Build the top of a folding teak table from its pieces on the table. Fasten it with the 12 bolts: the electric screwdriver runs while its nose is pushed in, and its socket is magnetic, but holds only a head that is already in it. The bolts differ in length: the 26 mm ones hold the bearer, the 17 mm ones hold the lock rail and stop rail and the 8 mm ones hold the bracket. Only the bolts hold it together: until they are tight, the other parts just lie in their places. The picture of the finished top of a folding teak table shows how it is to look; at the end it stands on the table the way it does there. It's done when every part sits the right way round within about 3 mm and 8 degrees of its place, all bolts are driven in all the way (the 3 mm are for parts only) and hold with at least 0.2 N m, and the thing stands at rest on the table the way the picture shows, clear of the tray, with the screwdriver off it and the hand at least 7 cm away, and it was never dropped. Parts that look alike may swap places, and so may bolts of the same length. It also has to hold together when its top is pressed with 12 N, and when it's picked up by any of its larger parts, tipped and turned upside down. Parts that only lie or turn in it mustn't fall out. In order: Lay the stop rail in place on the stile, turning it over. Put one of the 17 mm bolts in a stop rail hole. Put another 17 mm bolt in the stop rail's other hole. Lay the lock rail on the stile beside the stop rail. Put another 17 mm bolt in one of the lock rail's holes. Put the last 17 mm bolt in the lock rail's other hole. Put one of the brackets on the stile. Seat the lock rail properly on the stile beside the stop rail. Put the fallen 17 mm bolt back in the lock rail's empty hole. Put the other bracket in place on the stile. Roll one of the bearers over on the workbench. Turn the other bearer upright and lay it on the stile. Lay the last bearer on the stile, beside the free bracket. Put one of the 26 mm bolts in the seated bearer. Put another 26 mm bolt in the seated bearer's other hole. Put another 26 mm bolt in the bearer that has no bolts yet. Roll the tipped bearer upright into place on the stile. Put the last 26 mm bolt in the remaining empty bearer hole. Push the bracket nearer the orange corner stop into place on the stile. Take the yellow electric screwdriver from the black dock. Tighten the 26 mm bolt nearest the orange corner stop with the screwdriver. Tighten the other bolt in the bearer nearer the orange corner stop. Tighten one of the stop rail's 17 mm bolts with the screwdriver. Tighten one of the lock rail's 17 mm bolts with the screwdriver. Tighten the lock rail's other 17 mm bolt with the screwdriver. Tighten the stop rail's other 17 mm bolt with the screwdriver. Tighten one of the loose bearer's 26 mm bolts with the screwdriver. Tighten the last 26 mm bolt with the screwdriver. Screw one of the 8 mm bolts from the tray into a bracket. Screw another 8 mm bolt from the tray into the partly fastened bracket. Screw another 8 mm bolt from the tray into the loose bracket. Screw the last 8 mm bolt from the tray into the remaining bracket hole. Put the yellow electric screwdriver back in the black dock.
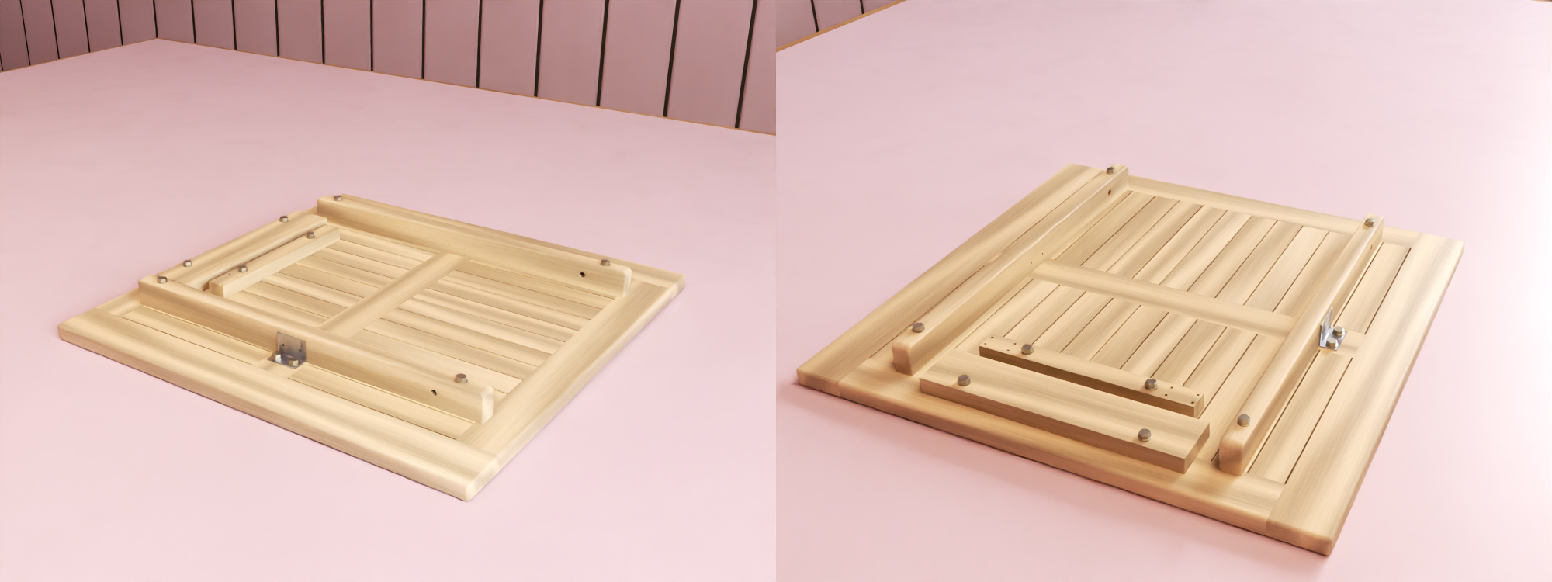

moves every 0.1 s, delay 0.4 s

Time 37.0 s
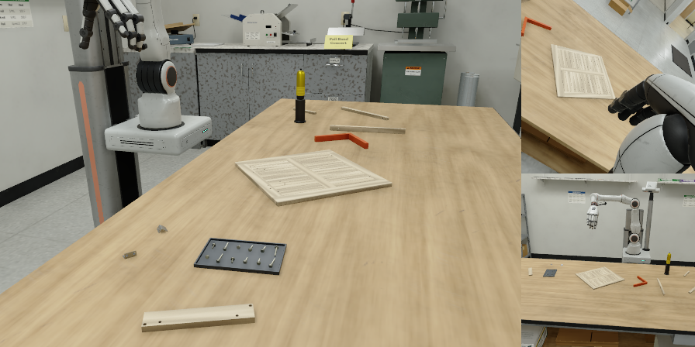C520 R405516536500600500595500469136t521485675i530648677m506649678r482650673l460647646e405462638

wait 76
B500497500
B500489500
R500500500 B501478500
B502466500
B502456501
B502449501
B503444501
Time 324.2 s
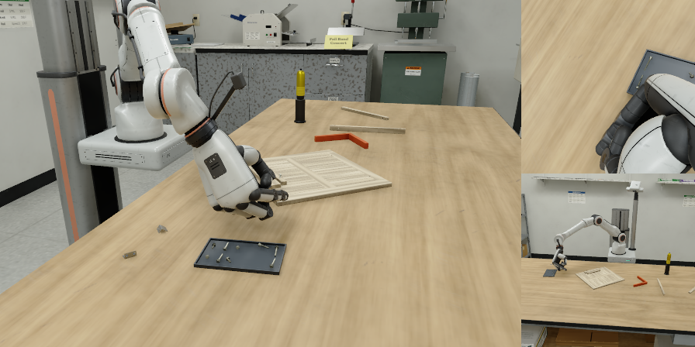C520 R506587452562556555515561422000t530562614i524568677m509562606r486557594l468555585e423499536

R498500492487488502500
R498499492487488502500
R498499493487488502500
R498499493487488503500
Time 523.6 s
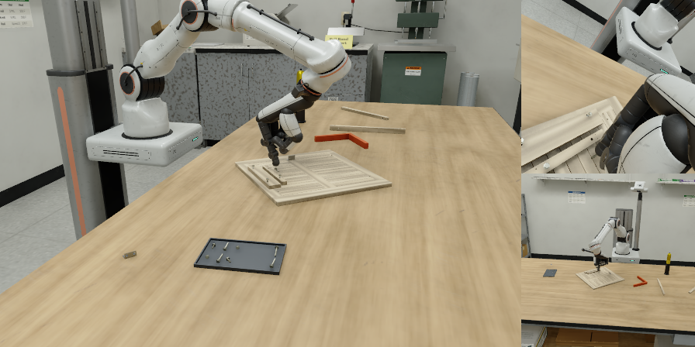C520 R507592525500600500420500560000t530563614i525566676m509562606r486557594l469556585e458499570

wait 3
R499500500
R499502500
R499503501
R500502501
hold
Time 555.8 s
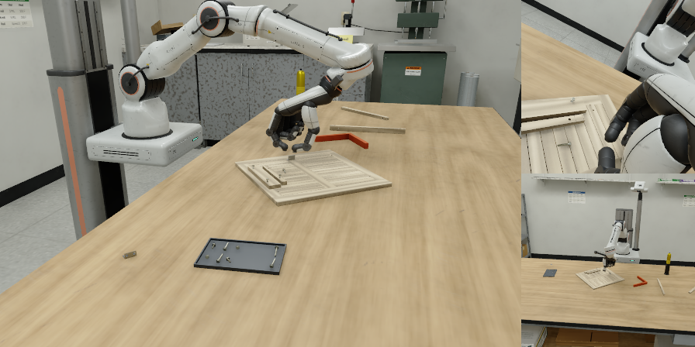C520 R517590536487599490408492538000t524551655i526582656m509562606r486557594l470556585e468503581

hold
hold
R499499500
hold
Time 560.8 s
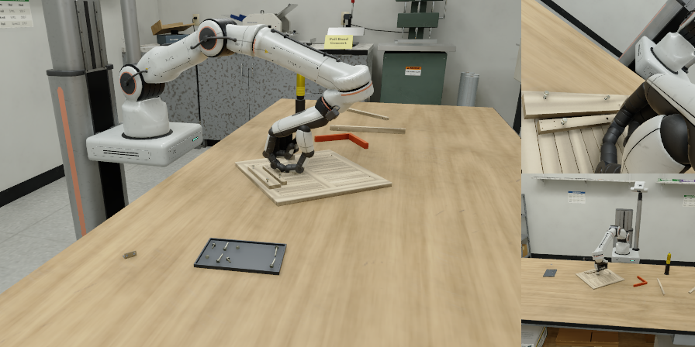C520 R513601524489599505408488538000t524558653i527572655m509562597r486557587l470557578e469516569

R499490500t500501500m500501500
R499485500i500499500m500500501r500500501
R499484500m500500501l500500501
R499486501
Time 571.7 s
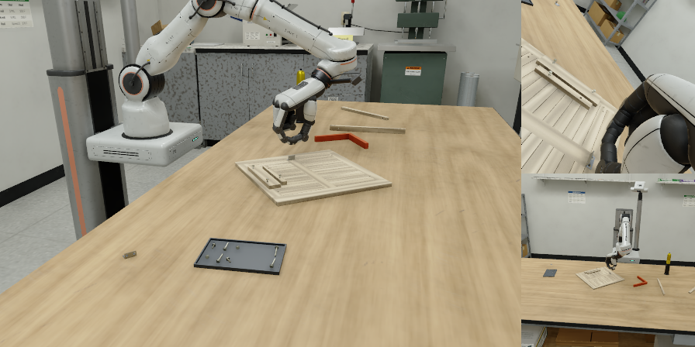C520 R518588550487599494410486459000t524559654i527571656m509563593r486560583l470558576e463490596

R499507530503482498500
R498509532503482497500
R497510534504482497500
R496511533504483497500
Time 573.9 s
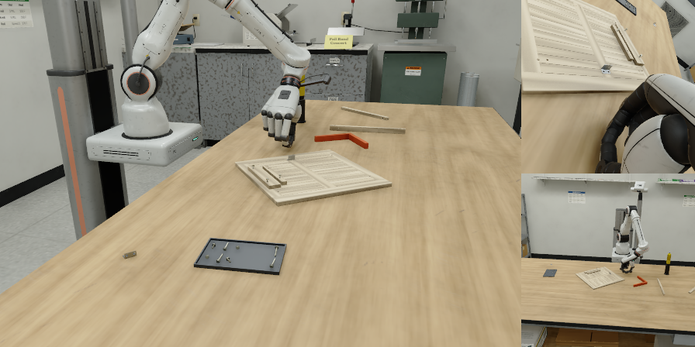C520 R519602587499600500461500408000t524559654i527571656m509563593r486560583l470558576e446474616

hold
hold
Rt500502499i500498499
Rt500501500i500499500
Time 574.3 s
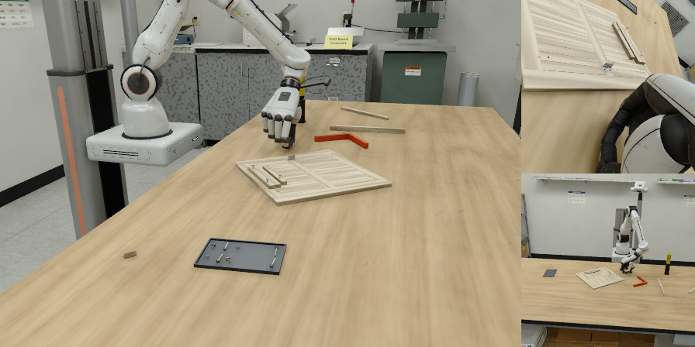C520 R519603587499600500461500408000t524559654i527571656m509563593r486560583l470558576e446475616

Rt500499500i500501500
Rt500498500i500502500
Rt500497500i500503500
Rt500495500i499506500m500500503r500499502l500499502
Rt500494500i499507500m500499507r500499503l500498504
Rt500497500m500500508l500497504
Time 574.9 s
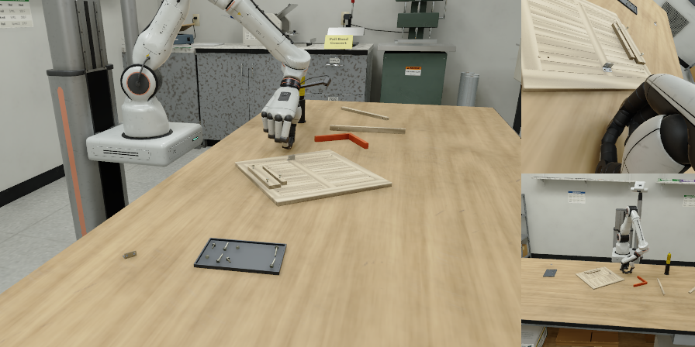C520 R519603587500600500461500408000t524559654i527572657m509563593r486560583l470558576e446475616

Rm500499508r500499507l500499506
Rr500499507
Rm500500503r500499506l500501504
hold
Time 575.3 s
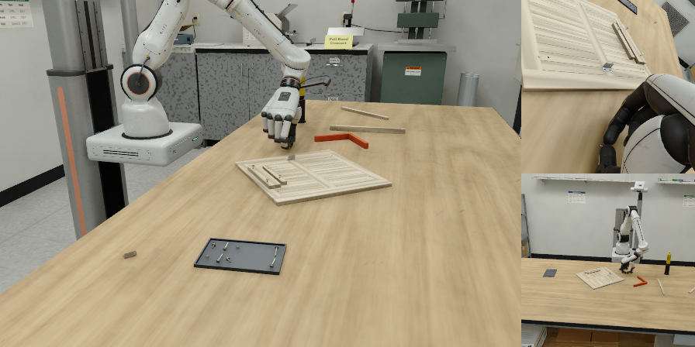C520 R519603587500600500461500408000t524553654i526579657m509562598r486559586l470556579e446475616

Rm500500501l500500501
hold
Rr500500501
hold
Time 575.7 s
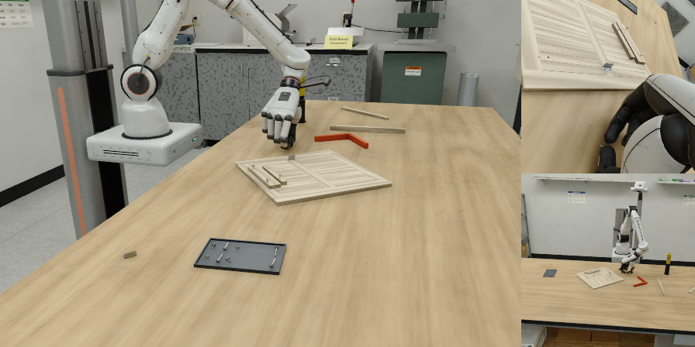C520 R519603587500600500461500408000t524553654i526580657m509562605r486557593l470556584e446475616

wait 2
R498497500t500499500i499501500
R495489501499500498500
R491482503498499495500
R484483505495499491500
R478487507493498488500
R476489508493498487500
R479490508494499488500
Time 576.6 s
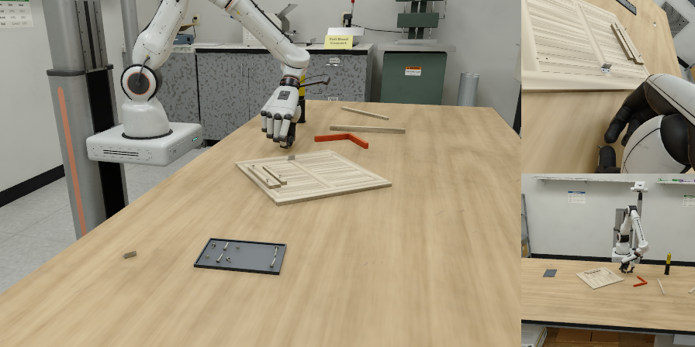C520 R518601587501600499461500408000t524553654i526581657m509562605r486557594l470556585e444474616

R488494504
R496498501499500499500
hold
hold
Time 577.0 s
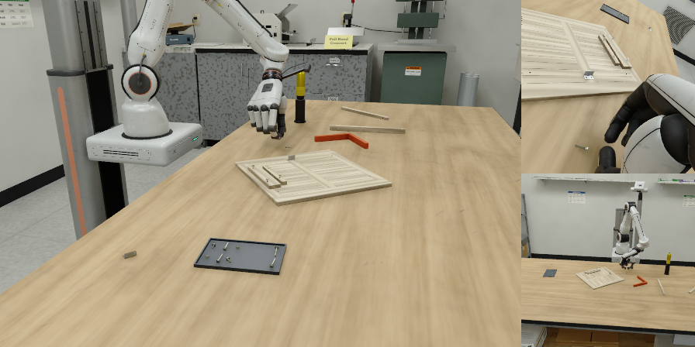C520 R511595590518598491463498407000t524552654i526581657m509562605r486557594l470556585e429467617

hold
hold
hold
hold
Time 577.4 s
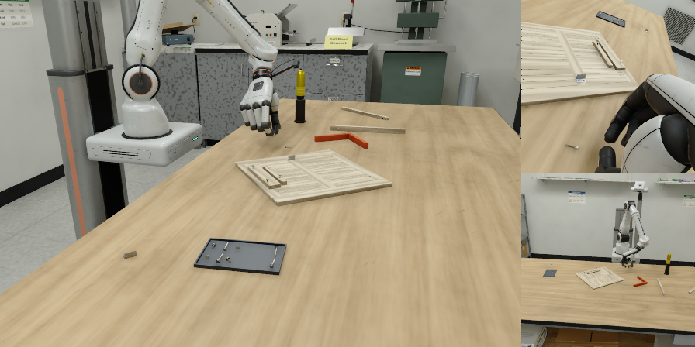C520 R508593591524596487464497407000t524552654i526581657m509562605r486557594l470556585e424465618

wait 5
R504503497500497500500
R512507495500494500500
R517510493500493500500
R518510493500492499500
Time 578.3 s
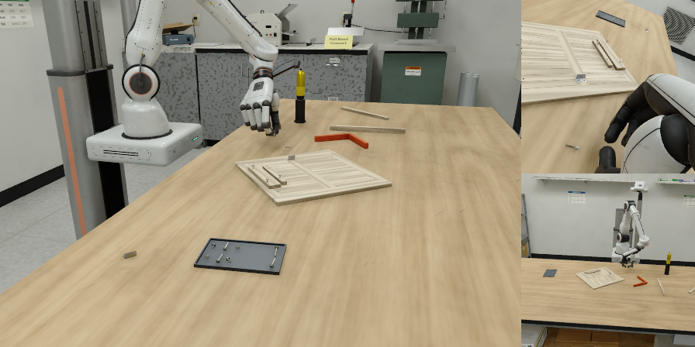C520 R508593591523597488464497407000t524552654i526581657m509562605r486557594l470556585e424465618

R514510494500494499500
R508509496499496500500
R504508498
R501507500500499499500
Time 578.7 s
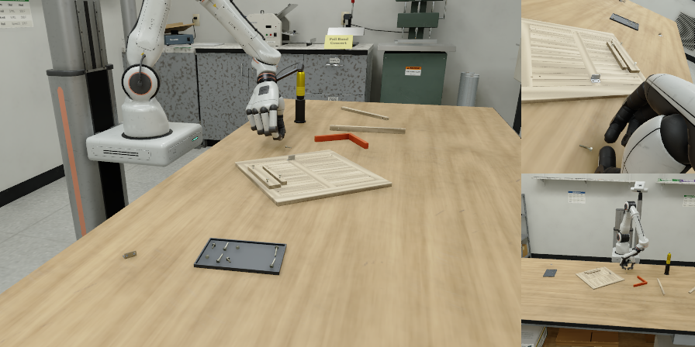C520 R514597589524597490472497404000t524552654i526581657m509562605r486557594l470556585e428466618

R499505500
hold
hold
hold
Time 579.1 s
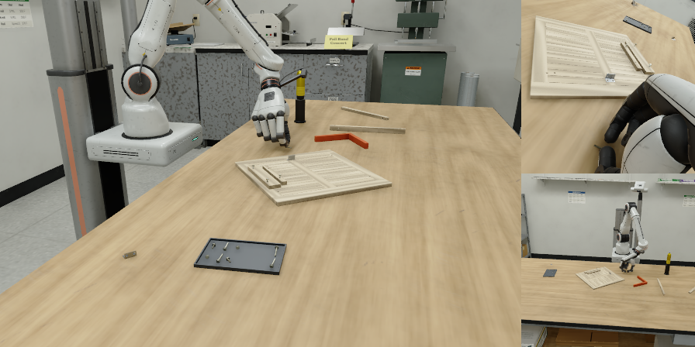C520 R518601587524597490477496403000t524552654i526581657m509562605r486557594l470556585e433468618

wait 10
R500501500
R500502500
hold
R499501499
R499501499
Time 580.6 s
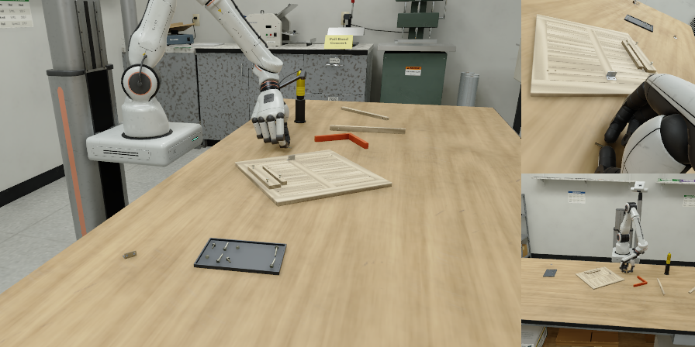C520 R518602587525596491477496403000t524552654i526581657m509562605r486557594l470556585e433468618

R499501499
hold
Rt500503501i500496500
Rt500504501i500495500
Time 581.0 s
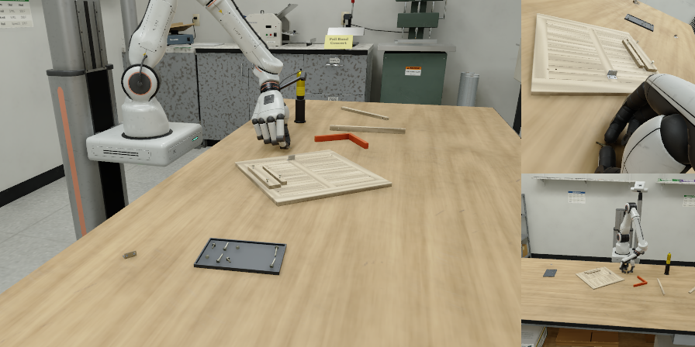C520 R518603587525596491477496403000t524552654i526581657m509562605r486557594l470556585e434469618

Ri501495500
Rt500504500i501495500
Rt500499500i500499499
Rt500501499i500498498m500500498r500500497l500500498
Rm500500496r500500496l500500496
Ri500498499m500500495r500500496
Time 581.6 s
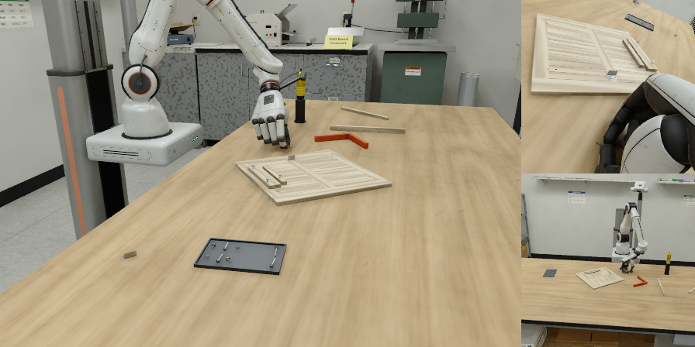C520 R518603587525596491477496403000t525555655i526578657m509561605r486557594l470556585e434469618

Rm500500496r500500496l500501497
Rm500500496r500501496l500501497
Rm500501497
Ri500498500
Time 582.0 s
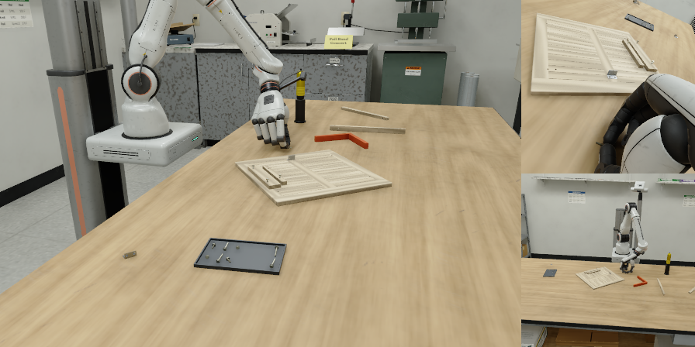C520 R518603587525596491477496403000t525555654i526576656m509562603r486557592l470556583e434469618

hold
hold
R499499500
R499497500
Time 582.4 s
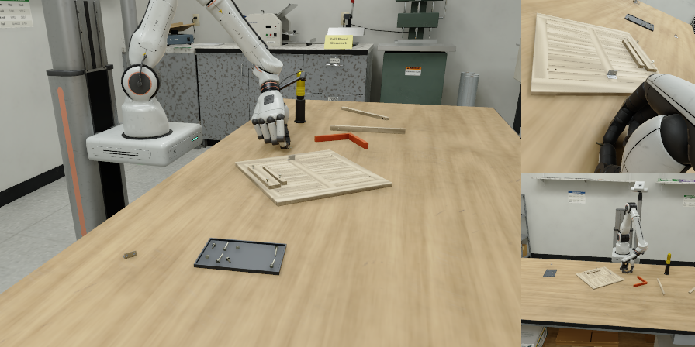C520 R518603587525596491477496403000t525555654i526576656m509562597r486558587l470557578e434469618

R499493500t500502499
R500488500
R500484499
R499484499
R499489500
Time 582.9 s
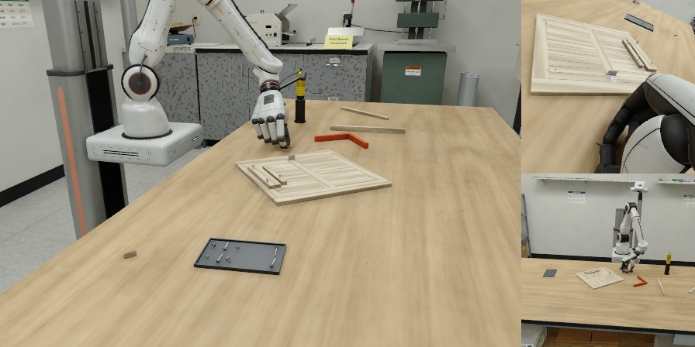C520 R518603587525596491477496403000t524555654i526576657m509562597r486558587l470557578e434469618

Rr500500499
hold
hold
hold
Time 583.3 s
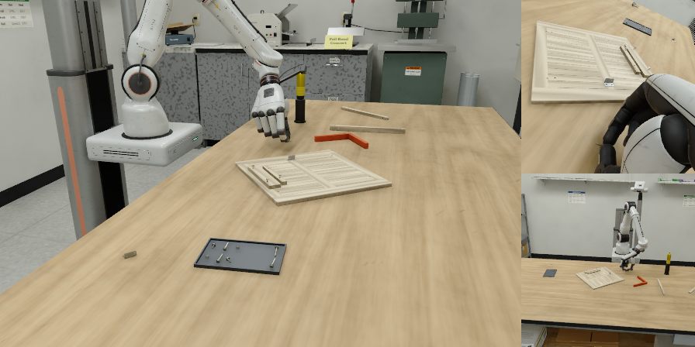C520 R518598587525596491477496403000t524555654i526576657m509562597r486558587l470557578e429467617

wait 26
R499499499500501500500
R499499497501503500500
R499498494503505500500
R498498490505508501500
R497497487506511501500
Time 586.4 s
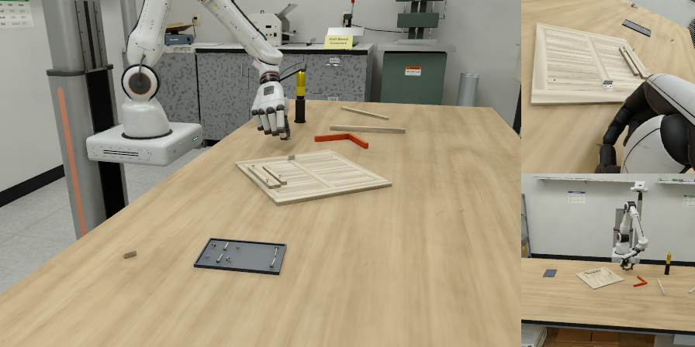C520 R518596587525596491477496403000t524555654i526576657m509562597r486558586l470557578e429467617

R497497484508513501500
R497497483509515501500
R497496482509516501500
R496496482509516502500
